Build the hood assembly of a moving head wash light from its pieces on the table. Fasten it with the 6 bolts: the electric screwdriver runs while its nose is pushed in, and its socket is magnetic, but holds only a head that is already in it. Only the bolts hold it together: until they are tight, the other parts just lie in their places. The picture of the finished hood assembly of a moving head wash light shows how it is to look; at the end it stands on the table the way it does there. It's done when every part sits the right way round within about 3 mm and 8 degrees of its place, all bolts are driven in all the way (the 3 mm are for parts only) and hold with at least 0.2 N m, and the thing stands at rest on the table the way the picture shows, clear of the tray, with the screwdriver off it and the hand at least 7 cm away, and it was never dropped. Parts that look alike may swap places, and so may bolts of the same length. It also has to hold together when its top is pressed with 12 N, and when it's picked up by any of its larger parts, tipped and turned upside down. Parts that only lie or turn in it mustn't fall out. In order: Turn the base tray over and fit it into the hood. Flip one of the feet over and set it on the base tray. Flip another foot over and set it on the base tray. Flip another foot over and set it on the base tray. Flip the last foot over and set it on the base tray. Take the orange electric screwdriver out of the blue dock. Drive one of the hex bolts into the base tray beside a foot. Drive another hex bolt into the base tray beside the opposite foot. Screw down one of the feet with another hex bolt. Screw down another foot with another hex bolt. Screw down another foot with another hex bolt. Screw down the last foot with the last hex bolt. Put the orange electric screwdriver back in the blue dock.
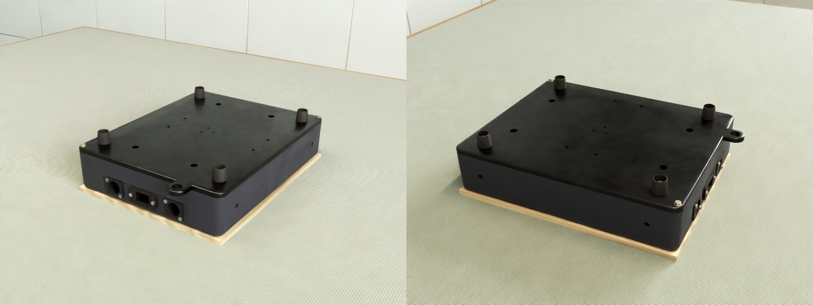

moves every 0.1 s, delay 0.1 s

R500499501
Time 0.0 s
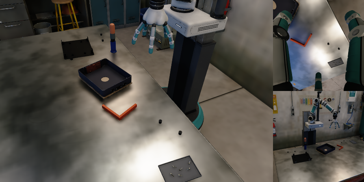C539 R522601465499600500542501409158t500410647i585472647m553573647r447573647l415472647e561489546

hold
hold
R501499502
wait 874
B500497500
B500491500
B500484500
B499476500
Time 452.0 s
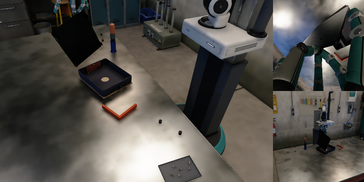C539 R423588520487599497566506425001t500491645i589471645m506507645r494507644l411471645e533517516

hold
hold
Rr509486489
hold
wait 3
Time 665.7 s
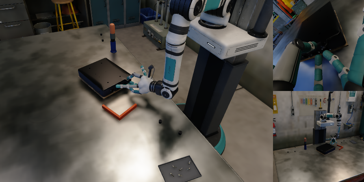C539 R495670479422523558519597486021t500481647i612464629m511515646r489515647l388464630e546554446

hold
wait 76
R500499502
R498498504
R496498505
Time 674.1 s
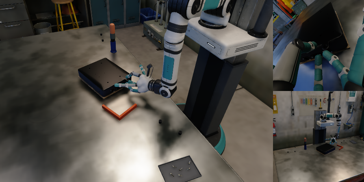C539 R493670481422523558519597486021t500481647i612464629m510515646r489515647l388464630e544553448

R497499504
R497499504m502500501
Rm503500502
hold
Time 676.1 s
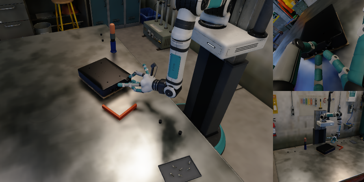C539 R497665475422523558519597486021t500481647i612464629m511515647r489515647l388464630e550548444

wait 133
R500495501
R500489502
R500478502
R500468502
R501460501
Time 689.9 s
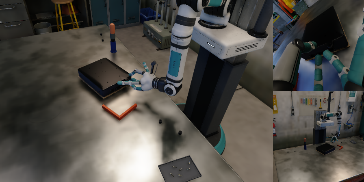C539 R497660476422523558519597486021t500481647i612464629m511515647r489515647l388464630e551544446

R501457501
R500458501
R500462501
R500472502
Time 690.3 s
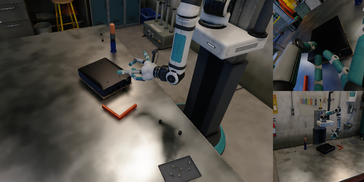C539 R497641476422524557519597486021t500481647i612464629m511515647r489515647l388464630e556524453

R501482502
R500491502
hold
hold
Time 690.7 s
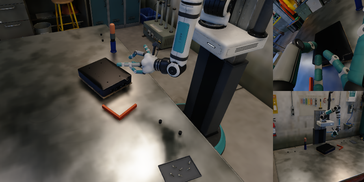C539 R497634476422524558519597486021t500481647i612464629m511515647r489515647l388464630e558520455

R501500501
hold
hold
R500502501
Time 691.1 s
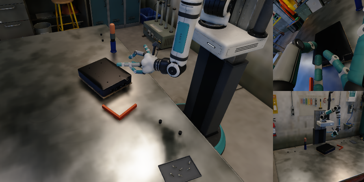C539 R497635476422523558519597486021t500481647i612464629m511515647r489515647l388464630e558520455

R500508501e500509500
R501515501e501516501
R501521502e501522501
R501526502e501527501
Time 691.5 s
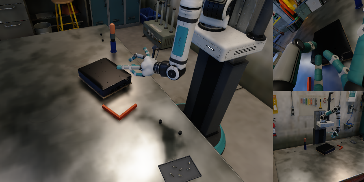C539 R497640476422523558519597486021t500481647i612464629m511515647r489515647l388464630e558524455

R500530501e500531501
R500532501e502534502
R500534501e503535503
R501533501e505535505
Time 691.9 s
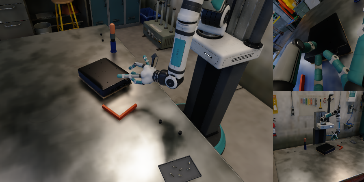C539 R497655476422524558519597486021t500481647i612464629m511515647r489515647l388464630e557540453

R501530501e507533508
R501527501e508530510
R500522501e509525511
R500515501e509519511
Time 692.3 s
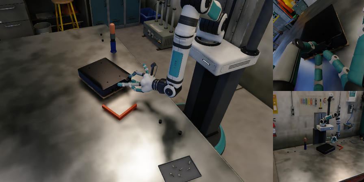C539 R497667476422524558519597486021t500481647i612464629m511515647r489515647l388464630e556551452

R500508502e509512511
Re507506509
R500499501
hold
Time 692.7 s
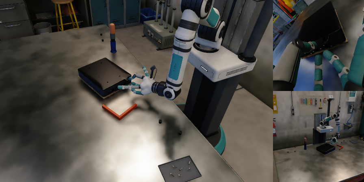C539 R497669476422523558519597486021t500481647i612464629m511515647r489515647l388464630e558554456

hold
hold
R501500501
hold
R502500499499501500500t500498500m501502500r499502500
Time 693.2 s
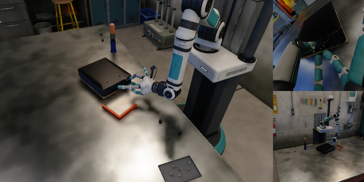C539 R497669476422523558519597486021t500481647i612464629m511515647r489515647l388464630e558554455

R504500494495503499500t500497500r498503500
R506500487492506499500m501502500
R509500483489509498500
R511500479485511498500
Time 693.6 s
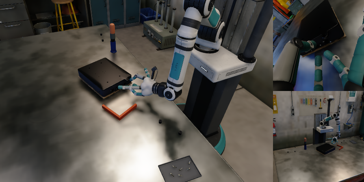C539 R500669471427531561519595475027t500478647i612464629m512517647r487517647l388464630e561552455

R512499475482513497500
R513498472480515496500
R513499472478516495500
R514499472477516495500
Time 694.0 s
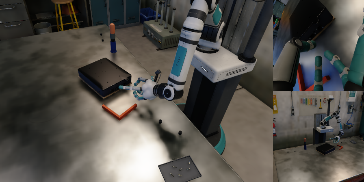C539 R505670461440549563515585449027t500478647i612464629m513517647r487518647l388464630e566547457

R514500472478516495500
R513500472478516494500
R513501474478515493500
R513500475478516494500
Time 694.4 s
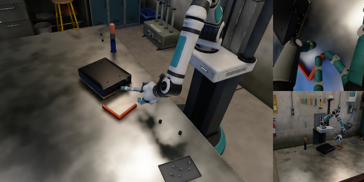C539 R511671448459572555506563422027t500478647i612464629m513517647r487518647l388464630e569542461

R514499474478516494500
R514499473479517493500
R515500473479517493500
R515501472479517493500
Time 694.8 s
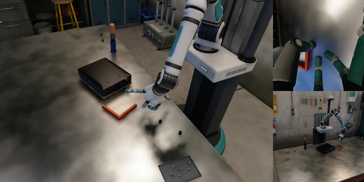C539 R518671436478590538490536407027t500478647i612464629m513517647r487518647l388464630e570537466

R515501472479517493500
R514501473481517493500
R513501476484515494500
R512501479486512495500
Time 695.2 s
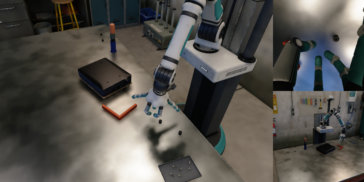C539 R525672423493599514469511406027t500478647i612464629m513517647r487518647l388464630e570535469

R511501484489510496500
R508500489492508497500
R504499495
R502499500
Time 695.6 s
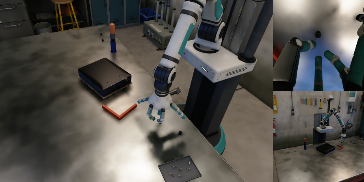C539 R529673415499600501456500410027t500478647i612464629m513517647r487518647l388464630e571535470

hold
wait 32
R500499501499500500500
R501500501499497499500
R502501501498493498500
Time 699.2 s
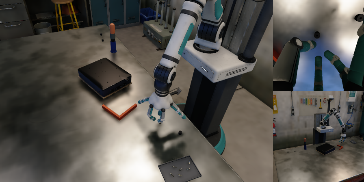C539 R529673415499600500457500410027t500478647i612464629m513517647r487518647l388464630e571535470

R502501501497489497500
R502502502496486496500
R503502502495483496500
R504502501494480496500
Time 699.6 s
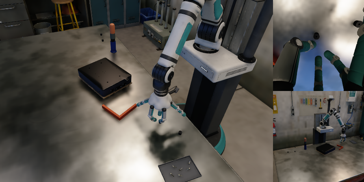C539 R530674415504600497471498404027t500478647i612464629m513517647r487518647l388464630e569535471

R505502501493478496500
R504502502492478496500
R504502502491479497500
R504502502490479498500
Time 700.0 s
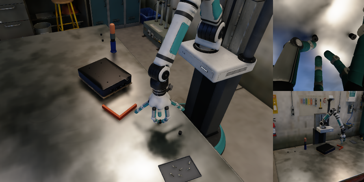C539 R532675415513599488504488401027t500478647i612464629m513517647r487518647l388464630e567535472

R505502503490479499500
R505502503490479500500
R504503503490479501500
R503503503490480501500
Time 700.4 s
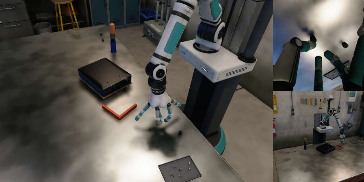C539 R534677416519596480534474410027t500478647i612464629m513517647r487518647l388464630e565536474

R503502503491483501500
R503501504492487502500
R503501504494490502500
R502500503495492502500
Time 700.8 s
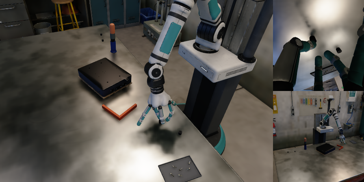C539 R535678416522594473553465422027t500478647i612464629m513517647r487518647l388464630e563536474

hold
hold
hold
hold
hold
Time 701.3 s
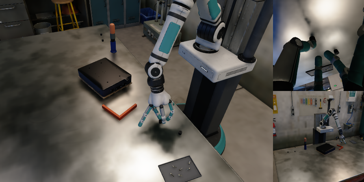C539 R535678417523593471558463428027t500478647i612464629m513517647r487518647l388464630e563536475

R500500501
R500502501
R501504501500499500500
R501503501
R501502501
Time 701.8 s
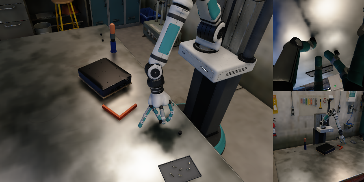C539 R535679417523593471559463428027t500479647i612464629m513517647r487518647l388464630e562536474

R500502501
R501502501
Rt500497501
hold
hold
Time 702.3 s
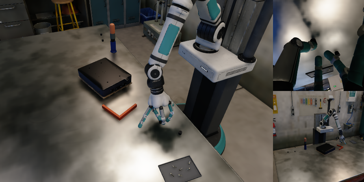C539 R535680417523593472559464428026t500480645i612464629m513517647r487518647l388464630e562537474

Rt500495502
hold
R500501501t500495502
R499501503t500494502
R498501504t500494503
R498501505t500493503
R498502505t500493504
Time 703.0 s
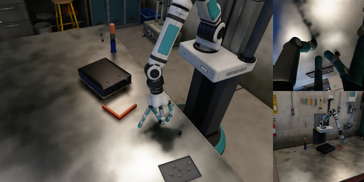C539 R534680417523593472559463428026t500480645i612464629m513517647r487518647l388464630e561537474

R498502505t500492504
R498503504
R498501504t500501500
R498500505t500504498
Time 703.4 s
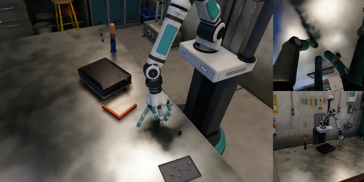C539 R533681419523593472559463428031t500473649i612464629m513517647r487518647l388464630e560538475

R498500505t500505498
R497500505
R497497506
R497493505
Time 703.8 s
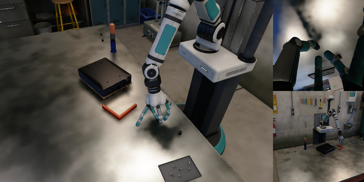C539 R532681420523593471559463428028t500478647i612464629m513517647r487518647l388464630e560538475

R499489501
R502486495
R505481488
R507479485
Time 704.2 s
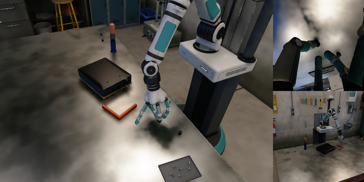C539 R532677420523593471559463428027t500478647i612464629m513517647r487518647l388464630e563535477

R505482488
R504489493
hold
R500498500
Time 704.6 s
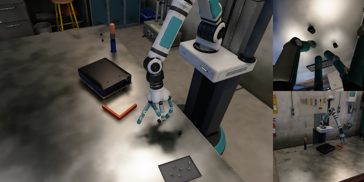C539 R534671415523593472559464428027t500478647i612464629m513517647r487518647l388464630e566533477

hold
hold
R501499501
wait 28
R500502503499501500500
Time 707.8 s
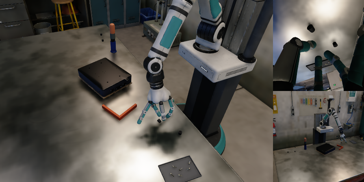C539 R534671415523593471559463428027t500478647i612464629m513517647r487518647l388464630e566533477

R500506504499503500500
R501511506500504500500
R501514507500505500500
R501512506500505500500
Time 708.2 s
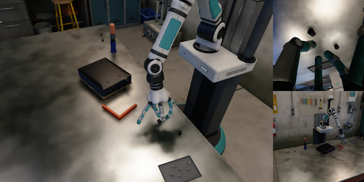C539 R534675416522593470555463425027t500478647i612464629m513517647r487518647l388464630e564534477

R501508505500503500500
hold
hold
R500499501
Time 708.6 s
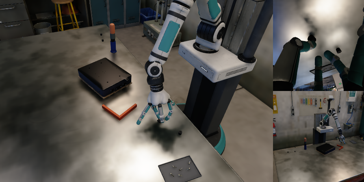C539 R534677417521593469553463424027t500478647i612464629m513517647r487518647l388464630e563535476

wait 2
R500500501
R501502501
R501503501
R501503501
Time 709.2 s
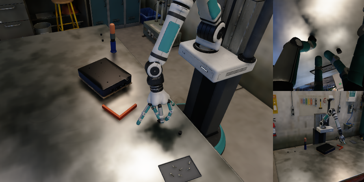C539 R534679417521593469553463424027t500478647i612464629m513517647r487518647l388464630e563536476

R500503501
R500502501
R500502501t500499500
hold
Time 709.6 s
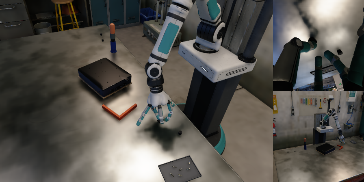C539 R534680417521593469553463424026t500480646i612464629m513517647r487518647l388464630e562536475

Rt500497501
R501500501
Rt500496502
Rt500495502
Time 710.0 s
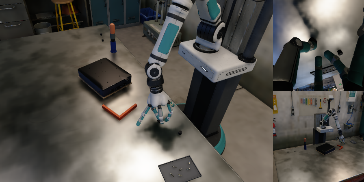C539 R534680417521593469553463424026t500480645i612464629m513517647r487518647l388464630e562536475

R500500502
R499501503t500495502
R499501505t500494503
R498500506
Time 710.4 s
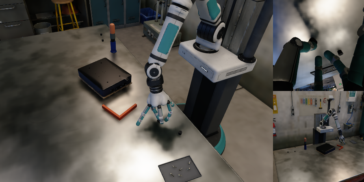C539 R533680418521593469553463424025t500481645i612464629m513517647r487518647l388464630e562536475

R498500506t500492504
R498501506t500491504
R498502506
R498503505t500491503
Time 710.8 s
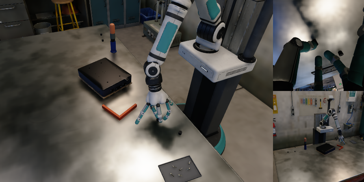C539 R532679420521593469553463424027t500478646i612464629m513517647r487518647l388464630e561536476

R499503505
R498501505t500499501
R498499506t500505499
R497497506t500506498
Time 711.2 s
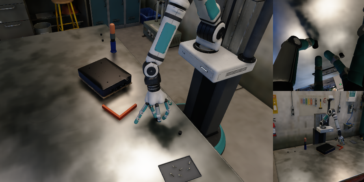C539 R531681422521593469553463424031t500473649i612464629m513517647r487518647l388464630e560537477

R497494505
R498492502t500502499
R501488497
R505482489
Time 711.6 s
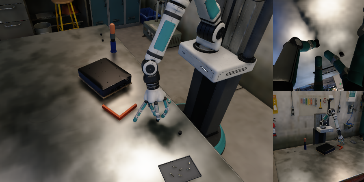C539 R530678423521593469553463424028t500477647i612464629m513517647r487518647l388464630e560536478

R507480485
R506483486
R503488491
hold
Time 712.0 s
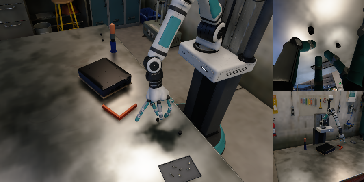C539 R532671417521593469553463424028t500477647i612464629m513517647r487518647l388464630e565533479

hold
R500499501
hold
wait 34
R500500503501497502500
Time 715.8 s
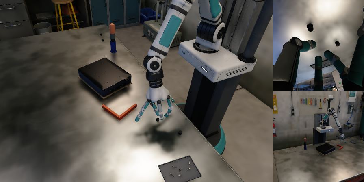C539 R532671416521593469553463424028t500478647i612464629m513517647r487518647l388464630e566533479

R500502504502493504500
R500504504504488506500
R500505505506484508500
R500507506507481510500
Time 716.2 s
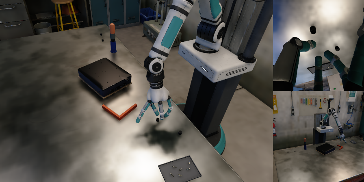C539 R532672417518595476565470430028t500478647i612464629m513517647r487518647l388464630e566533478

R499508506507479511500
R499508506507478510500
R500507507508478510500
R500508507508479510500
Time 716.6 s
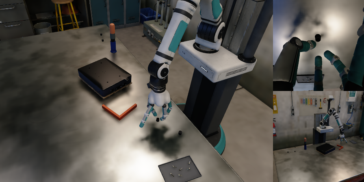C539 R531676420509599490587487452028t500478647i612464629m513517647r487518647l388464630e568534474

R500510506506482508500
R500513505504488505500
R500514504502494503500
R500513502
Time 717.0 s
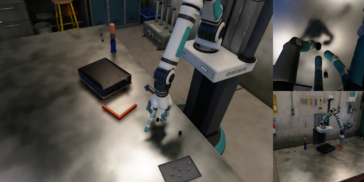C539 R531682422500600500596500473028t500478647i612464629m513517647r487518647l388464630e568536469

R500509501
R500504501
hold
hold
